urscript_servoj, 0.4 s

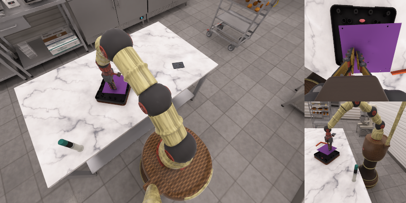R joints -1 46 10 84 0 40 -46, 703 11 118, 0 0 -100, 73 -68 0, 6. Torso joints 276. Base. Camera 32 151 989, 38 -30 -88, -62 -78 0
servoj([-0.0152, 0.8059, 0.1813, 1.4596, -0.0003, 0.6918, -0.8077])
rq_move(244)
set_torso([0.276])
set_base([0.000, 0.000, 0.0000])

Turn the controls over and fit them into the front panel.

servoj([-0.0029, 0.8050, 0.1859, 1.4545, 0.0030, 0.6916, -1.1391])
rq_move(255)
set_base([0.000, 0.000, -0.0001])
